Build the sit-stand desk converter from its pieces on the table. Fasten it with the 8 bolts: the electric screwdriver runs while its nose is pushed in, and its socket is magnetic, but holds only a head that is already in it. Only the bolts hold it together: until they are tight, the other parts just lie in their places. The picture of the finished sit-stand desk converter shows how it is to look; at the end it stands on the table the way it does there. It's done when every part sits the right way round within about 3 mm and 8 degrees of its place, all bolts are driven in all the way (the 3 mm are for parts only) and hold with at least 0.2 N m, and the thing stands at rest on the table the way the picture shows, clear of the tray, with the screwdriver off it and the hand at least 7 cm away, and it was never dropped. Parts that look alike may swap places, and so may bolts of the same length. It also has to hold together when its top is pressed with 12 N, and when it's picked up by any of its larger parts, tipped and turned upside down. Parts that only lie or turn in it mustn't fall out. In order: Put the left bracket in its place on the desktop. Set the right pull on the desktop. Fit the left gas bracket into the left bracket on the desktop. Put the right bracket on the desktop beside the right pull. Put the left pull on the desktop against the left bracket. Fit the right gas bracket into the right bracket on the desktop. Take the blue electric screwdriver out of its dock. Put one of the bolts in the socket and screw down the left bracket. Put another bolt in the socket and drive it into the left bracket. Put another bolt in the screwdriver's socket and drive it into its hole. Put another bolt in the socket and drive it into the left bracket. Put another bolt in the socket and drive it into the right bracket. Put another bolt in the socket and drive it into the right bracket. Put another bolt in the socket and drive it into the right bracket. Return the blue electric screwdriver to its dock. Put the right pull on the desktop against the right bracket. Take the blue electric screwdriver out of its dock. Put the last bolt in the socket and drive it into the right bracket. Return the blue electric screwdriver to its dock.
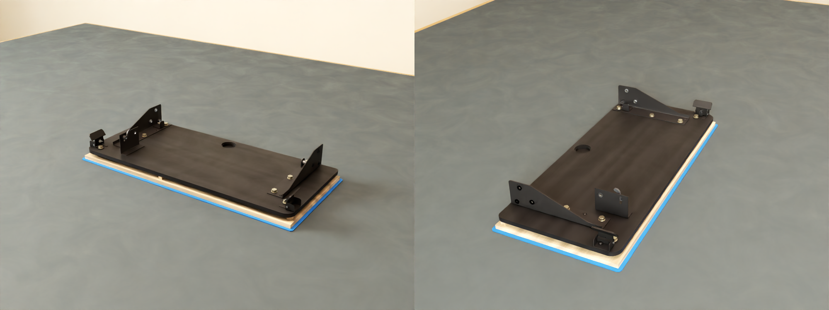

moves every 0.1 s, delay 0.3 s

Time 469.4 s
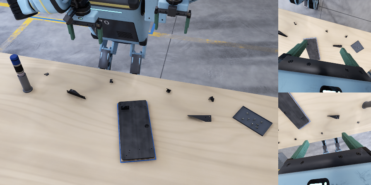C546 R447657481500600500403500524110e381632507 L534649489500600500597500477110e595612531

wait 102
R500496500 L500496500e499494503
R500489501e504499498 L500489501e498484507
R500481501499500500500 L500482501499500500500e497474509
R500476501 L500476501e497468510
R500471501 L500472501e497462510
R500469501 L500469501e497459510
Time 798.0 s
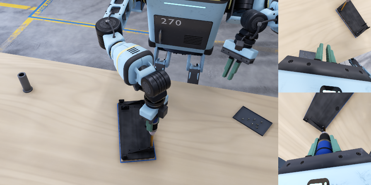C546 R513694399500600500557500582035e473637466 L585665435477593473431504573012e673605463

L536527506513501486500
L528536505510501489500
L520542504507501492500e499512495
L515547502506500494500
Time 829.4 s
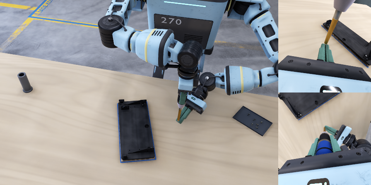C546 R543687426500600500517500599035e476635465 L543723426440549437427499569002e648671453

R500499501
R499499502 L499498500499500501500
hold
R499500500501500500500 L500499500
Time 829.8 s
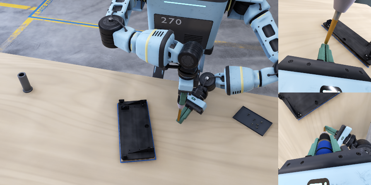C546 R543687426500600499517501599035e476635465 L543723426440549437427499569002e648671453

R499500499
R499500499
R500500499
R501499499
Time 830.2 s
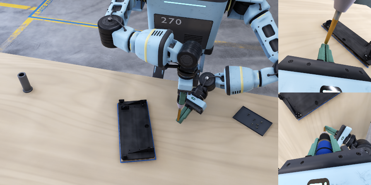C546 R542687426500600500517500599035e475635465 L543723427439548437427499569002e648672453

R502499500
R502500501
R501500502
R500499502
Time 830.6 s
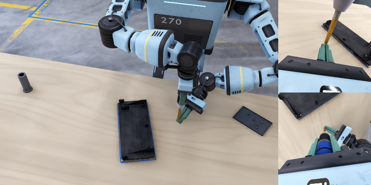C546 R543687426500600500517500599035e476635465 L543723426439548436427499569002e648672453

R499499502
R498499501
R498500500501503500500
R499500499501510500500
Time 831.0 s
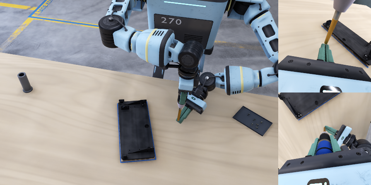C546 R543687426499600499517501599035e476635465 L543723427439548437427499569002e649672453

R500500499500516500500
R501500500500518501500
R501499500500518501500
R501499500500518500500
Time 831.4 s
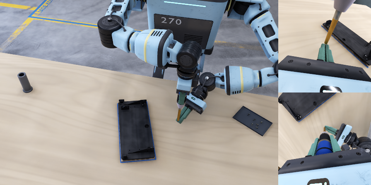C546 R542687426501600500530500595035e475635465 L543723426439548437427499569002e648672453

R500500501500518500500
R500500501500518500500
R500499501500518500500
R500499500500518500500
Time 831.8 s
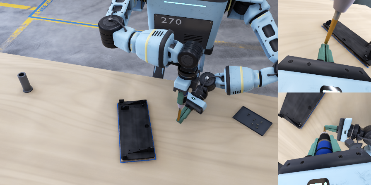C546 R543687426500600500555500583035e476635465 L543723426439548436427499569002e649671453

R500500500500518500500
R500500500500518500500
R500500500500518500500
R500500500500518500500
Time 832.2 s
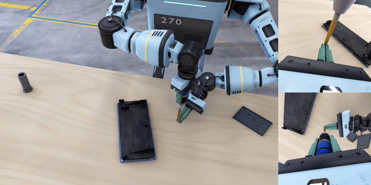C546 R543687426500600499576501565035e476636465 L543723426439548436427499569002e649672453

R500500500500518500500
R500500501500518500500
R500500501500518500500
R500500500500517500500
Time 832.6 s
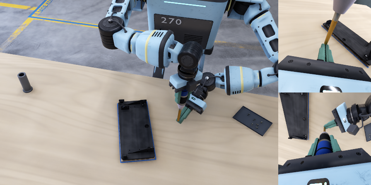C546 R543687426500600499591500541035e476636465 L543723426439548437427499569001e649672453

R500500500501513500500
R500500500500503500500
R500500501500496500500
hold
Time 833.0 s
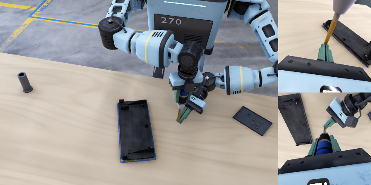C546 R543687426500600499598500519035e476637465 L543723427439548437427499569002e649672453

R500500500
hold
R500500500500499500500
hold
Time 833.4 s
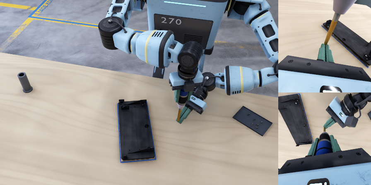C546 R543687426500600499598500521035e476637465 L543723427439548437427499569002e648672453

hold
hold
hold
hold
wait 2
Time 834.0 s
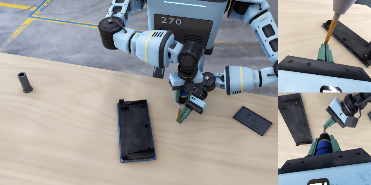C546 R543687426500600499598500522035e476637465 L543723426439548437427499569002e648672453

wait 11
L500500500500500500514
L500500500500500500512
hold
hold
R500498500 L501501501
R500496500 L503501502
R500494500 L505500504
